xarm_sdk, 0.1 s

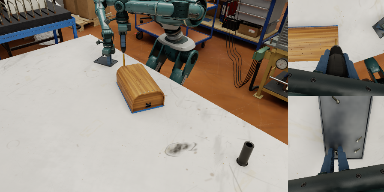R 414 -179 778, 0 0 -100, -86 -52 0, 10. L 472 65 1024, 0 0 -100, -60 -80 0, 31. Base. Camera 1225 1058 1586, -54 -59 -60, -74 67 1
right.set_servo_cartesian([413.7, -178.9, 777.7, -179.8, 0.2, -59.0])
right.set_gripper_position(80)
left.set_servo_cartesian([471.7, 65.4, 1024.2, -180.0, 0.0, -36.5])
left.set_gripper_position(238)
base.move(0.0, 0.0, 0.0)

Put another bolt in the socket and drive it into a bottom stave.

right.set_servo_cartesian([413.5, -178.7, 774.8, -179.8, 0.2, -58.9])
left.set_servo_cartesian([471.6, 65.6, 1020.3, -180.2, -0.2, -36.6])
left.set_gripper_position(0)
base.move(0.0, 0.2, 0.0)
